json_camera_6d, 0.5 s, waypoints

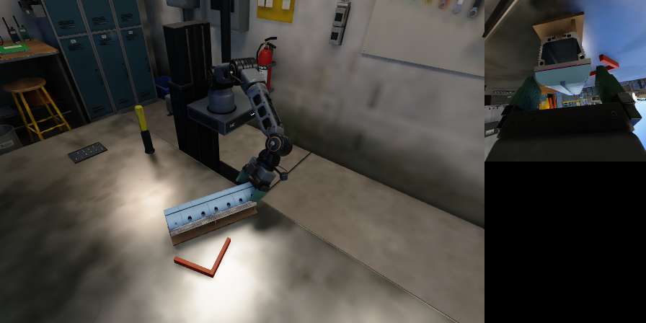R 21 95 870, -53 79 31, 44 57 -69, 94. Base. Camera 1476, 2 -79 -62
{"arm": {"position": [0.021, 0.095, 0.870], "rotation": [0.722, 0.231, 0.652, 0.442, 0.571, -0.692], "gripper": 0.094}, "base": [0.000, 0.000, 0.000]}

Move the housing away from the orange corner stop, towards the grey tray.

{"arm": {"position": [-0.001, 0.064, 0.849], "rotation": [0.764, 0.165, 0.624, 0.444, 0.568, -0.694], "gripper": 0.094}, "base": [0.000, 0.000, 0.000]}
